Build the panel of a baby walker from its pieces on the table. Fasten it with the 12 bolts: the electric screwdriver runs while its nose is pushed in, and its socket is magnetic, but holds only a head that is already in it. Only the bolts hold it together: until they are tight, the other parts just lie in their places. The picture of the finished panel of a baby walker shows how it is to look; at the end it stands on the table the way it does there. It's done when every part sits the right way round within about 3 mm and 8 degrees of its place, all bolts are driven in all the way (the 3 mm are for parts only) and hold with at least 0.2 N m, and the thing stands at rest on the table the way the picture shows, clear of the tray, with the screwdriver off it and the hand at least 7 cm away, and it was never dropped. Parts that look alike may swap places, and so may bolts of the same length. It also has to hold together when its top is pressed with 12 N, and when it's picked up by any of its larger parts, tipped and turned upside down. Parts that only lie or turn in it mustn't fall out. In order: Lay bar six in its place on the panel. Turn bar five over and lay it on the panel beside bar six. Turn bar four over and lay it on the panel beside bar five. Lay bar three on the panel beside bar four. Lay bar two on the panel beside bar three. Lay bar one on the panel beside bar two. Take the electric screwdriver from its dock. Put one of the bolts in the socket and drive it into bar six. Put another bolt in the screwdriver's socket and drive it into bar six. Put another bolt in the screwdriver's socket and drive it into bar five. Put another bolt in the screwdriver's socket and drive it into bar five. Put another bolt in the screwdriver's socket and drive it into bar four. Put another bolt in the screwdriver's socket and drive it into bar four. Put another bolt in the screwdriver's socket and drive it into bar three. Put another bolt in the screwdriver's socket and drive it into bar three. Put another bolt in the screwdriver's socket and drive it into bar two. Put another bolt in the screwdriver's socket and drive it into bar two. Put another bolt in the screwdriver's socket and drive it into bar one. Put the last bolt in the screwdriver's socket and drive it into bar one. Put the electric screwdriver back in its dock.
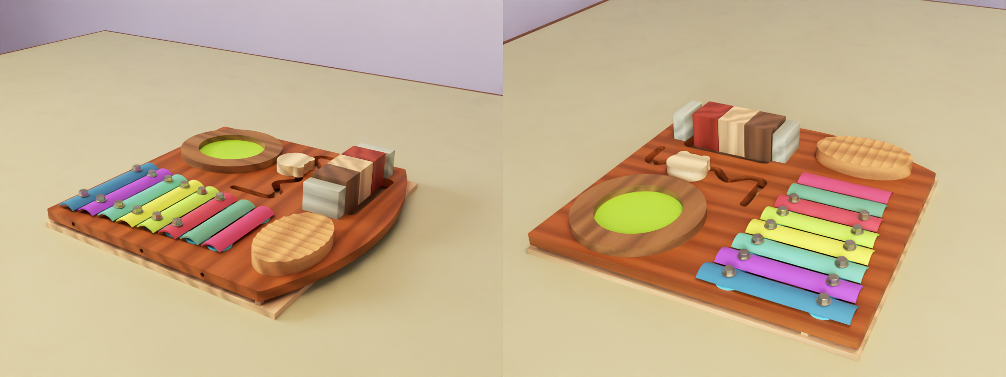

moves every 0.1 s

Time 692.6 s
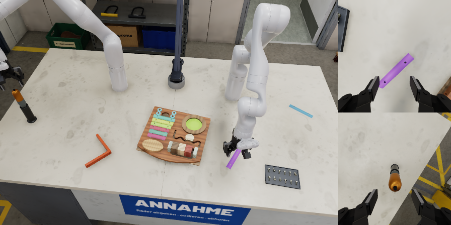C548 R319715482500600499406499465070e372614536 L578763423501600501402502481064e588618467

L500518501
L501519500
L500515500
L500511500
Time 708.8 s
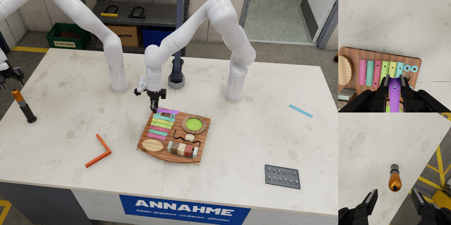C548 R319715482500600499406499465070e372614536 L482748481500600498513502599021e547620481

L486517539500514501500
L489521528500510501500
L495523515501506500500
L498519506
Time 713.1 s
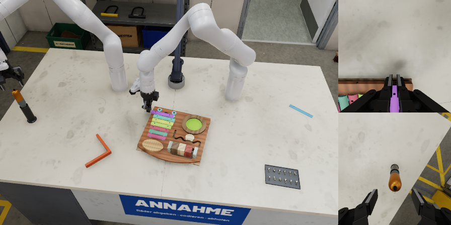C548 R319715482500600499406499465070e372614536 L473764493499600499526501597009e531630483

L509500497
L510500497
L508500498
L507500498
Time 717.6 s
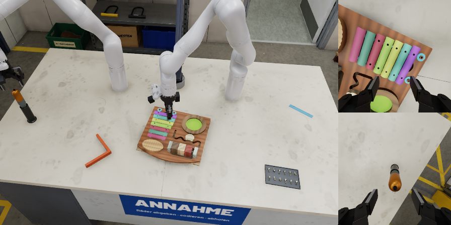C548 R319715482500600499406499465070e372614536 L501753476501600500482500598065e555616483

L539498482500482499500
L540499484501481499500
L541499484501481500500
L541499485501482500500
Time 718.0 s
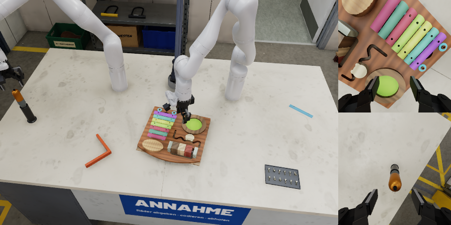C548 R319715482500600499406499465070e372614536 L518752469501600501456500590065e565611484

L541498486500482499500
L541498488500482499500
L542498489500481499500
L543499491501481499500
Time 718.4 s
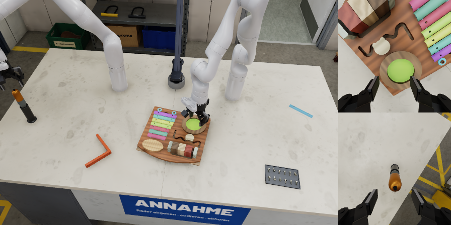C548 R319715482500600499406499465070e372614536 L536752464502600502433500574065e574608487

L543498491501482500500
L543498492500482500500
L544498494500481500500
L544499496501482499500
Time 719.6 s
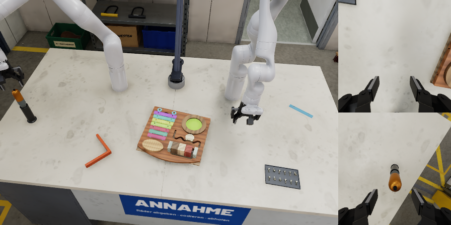C548 R319715482500600499406499465070e372614536 L592750460499600503400499502065e598603497

L543500505501481499500
L542500506501481499500
L541501508500482499500
L541501509500482499500
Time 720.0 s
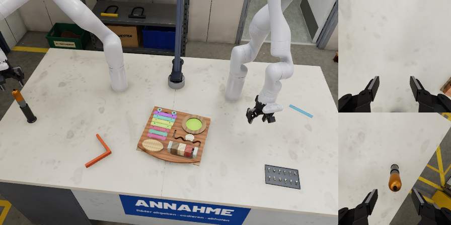C548 R319715482500600499406499465070e372614536 L610750463499600504403500474065e604603499

L540501509500482499500
L539502510500481499500e517502503
L539503512500481499500
L539502513500482500500
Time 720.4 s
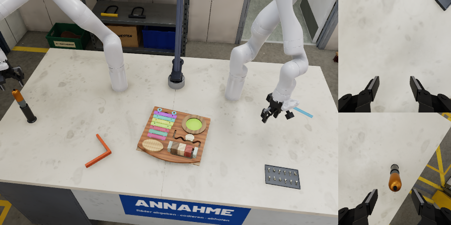C548 R319715482500600499406499465070e372614536 L627751468499600503414501449065e611603500

L538502513500482500500
L537503514500482499500
L536504515500481499500
L535504516500481499500
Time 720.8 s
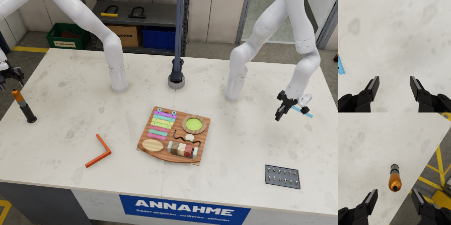C548 R319715482500600499406499465070e372614536 L643752474498600503431500428065e617605501

L534504516500482499500
L533505517500482499500
L532506519501482499500
L532506519500481499500
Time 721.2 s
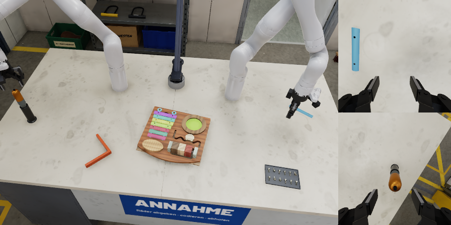C548 R319715482500600499406499465070e372614536 L657754482498600503453501412065e625607501

L531506520500481499500
L530507521500482499500
L529507521500482499500
L528509521500481499500
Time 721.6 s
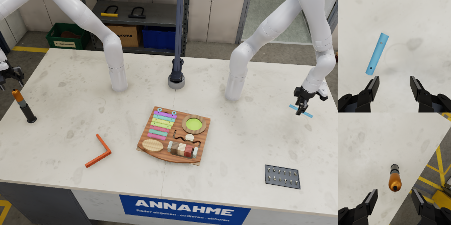C548 R319715482500600499406499465070e372614536 L670757491498600502479502402065e633610501

L527509520500482499500
L523509520500483499500
L518507515500487499500
L511505511500492500500
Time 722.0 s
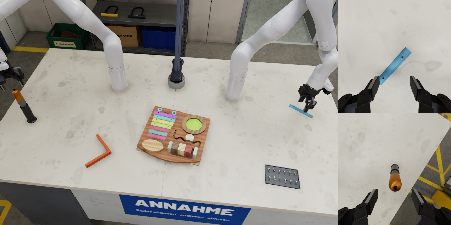C548 R319715482500600499406499465070e372614536 L680761499499600502503502400065e640613502

L505502505500496500500
L502500502
L500500499
hold
hold
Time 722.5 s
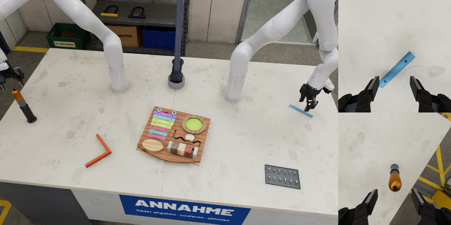C548 R319715482500600499406499465070e372614536 L681762501499600502506502400065e642614502

hold
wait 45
L500505500
L500512500
L500518500
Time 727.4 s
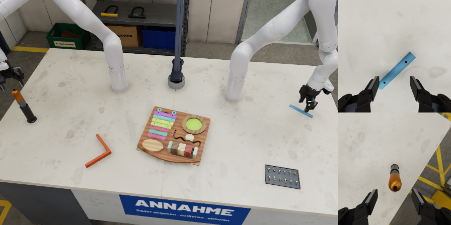C548 R319715482500600499406499465070e372614536 L681764501499600502506502400065e644615502

L501519499
L501515500
L500510500
L500505500500499500500
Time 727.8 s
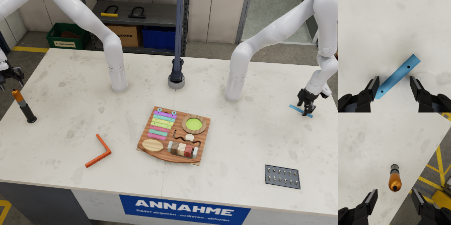C548 R319715482500600499406499465070e372614536 L681770500499600502506502400065e649619501

L500504500500497500500
L501502500500491499500
L500501500500486500500
L499501500500483500500
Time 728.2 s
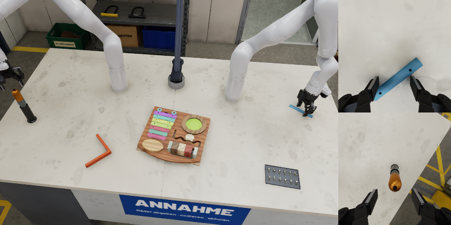C548 R319715482500600499406499465070e372614536 L682771501499600502518502402065e649620499

L498501500500482500500
L499501500500482500500
L499501500500482500500
L500501500500482500500
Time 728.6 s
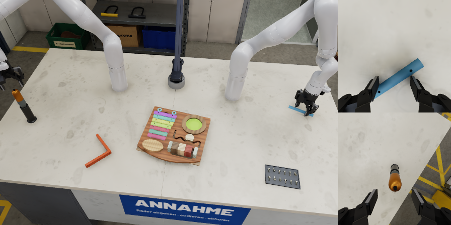C548 R319715482499600499406499465070e372614536 L681771501499600501540502408065e648620496

L499501500500482500500
L500501500500482500500
L499501500500482500500
L500501500500485500500
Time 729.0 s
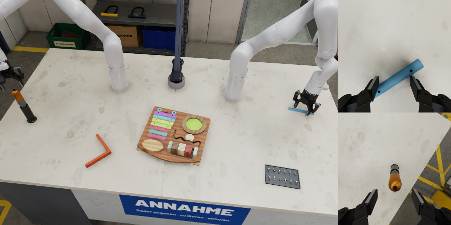C548 R319715482499600499406499465070e372614536 L681771501498600501563502422065e647621493

L500501500500488500506
L500501501500493500500
L500502501
hold
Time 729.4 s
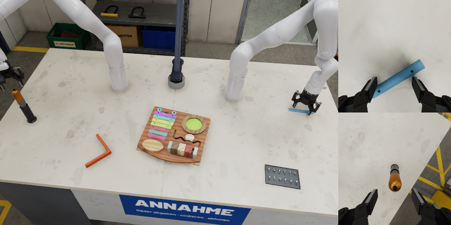C548 R319715482499600499406499465070e372614536 L681771501498600500573502432071e647621492

L501499500
L501495500
L500490500500500500460
L497487500500503500460
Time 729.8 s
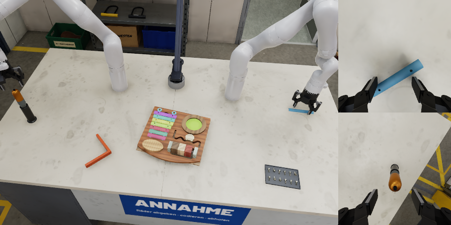C548 R319715482500600499406499465070e372614536 L681769501498600500573501432071e646620492

L494488500501507500460
L491492500501512500500
L488496501500516501460
L487498501500517500475
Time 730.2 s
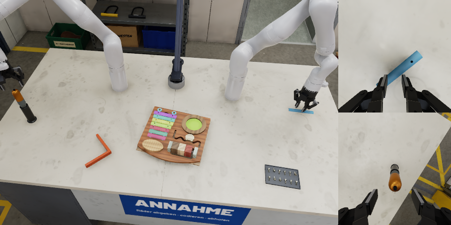C548 R319715482499600499406499465070e372614536 L677766501498600501561502421031e641617494

L487498501500517500500
L486498501500518500500
L487498502500518500500
L486498502500517500500
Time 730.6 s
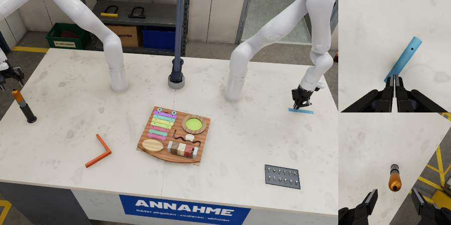C548 R319715482500600499406499465070e372614536 L672765501499600502538502408003e639614498

L486498502500517500500
L487498501500517500500
L486499502500517500500
L487498501500517500500
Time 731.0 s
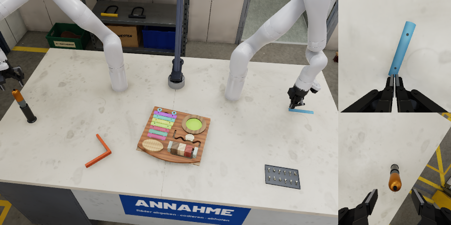C548 R319715482500600499406499465070e372614536 L666764502499600502514502401002e637612502

L486498502500517501500
L489498501500514500500
L492499501500510500500
L496499500500506500500
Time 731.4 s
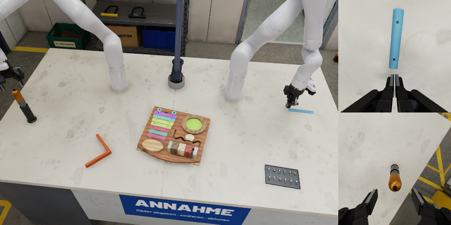C548 R319715482500600499406499465070e372614536 L662764502500600502493502400002e635610504

hold
hold
hold
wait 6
L500501500
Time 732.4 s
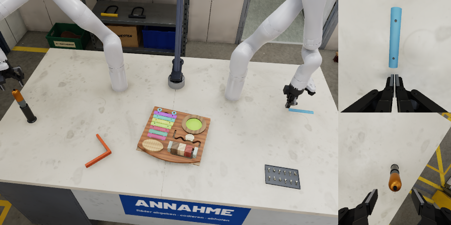C548 R319715482500600499406499465070e372614536 L661764502499600502491502400002e635610505

L500503501500502500500
L499506502500503500500
L499509503500504500500
L499510503500504500500
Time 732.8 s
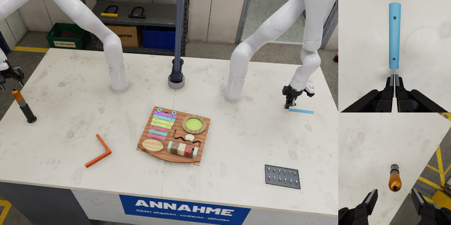C548 R319715482500600499406499465070e372614536 L661767503499600502487502401002e638611505

L500509502
L500506501
hold
L501501500
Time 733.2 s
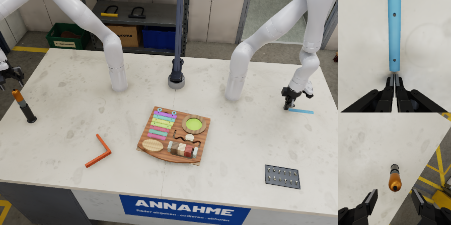C548 R319715482500600499406499465070e372614536 L661769503499600502485502401002e642613505

L505500499
L510500498
L517500497
L524500496
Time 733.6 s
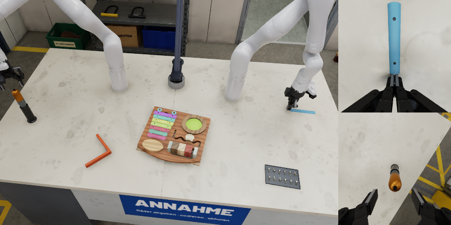C548 R319715482500600499406499465070e372614536 L666769502500600502485502401002e643614504

L529500496
L529500496
L529500496
L528501495
